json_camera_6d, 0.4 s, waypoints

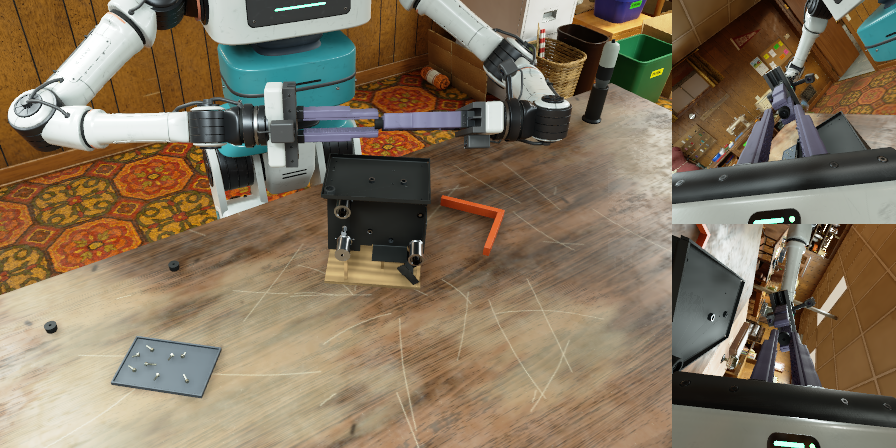R 56 -162 998, 100 -3 2, -1 -90 -44, 19. L 87 -163 998, -100 2 -2, -2 -9 100, 32. Base. Camera 798, -1 -78 -63
{"right": {"position": [0.056, -0.162, 0.998], "rotation": [-0.030, -0.440, 0.897, -0.014, -0.897, -0.441], "gripper": 0.019}, "left": {"position": [0.087, -0.163, 0.998], "rotation": [-0.021, -0.996, -0.086, -0.020, -0.086, 0.996], "gripper": 0.032}, "base": [0.000, 0.000, 0.000]}

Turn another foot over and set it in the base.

{"right": {"position": [0.055, -0.162, 0.998], "rotation": [-0.030, -0.440, 0.898, -0.014, -0.898, -0.440], "gripper": 0.000}, "left": {"position": [0.082, -0.163, 0.998], "rotation": [-0.026, -0.996, -0.087, -0.020, -0.086, 0.996], "gripper": 0.000}, "base": [0.000, 0.000, 0.000]}
